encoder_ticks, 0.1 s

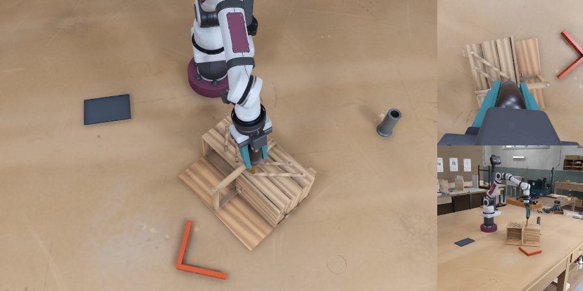R joints -2 24 85 -14 76 -43, 448 49 244, 9 13 -99, 35 -93 -9, 33. Camera 879 -82 1090, -49 5 -87, 13 99 -1
2020,2326,3020,1892,2914,1563,33

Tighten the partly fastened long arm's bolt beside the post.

2020,2328,3021,1891,2913,1563,0
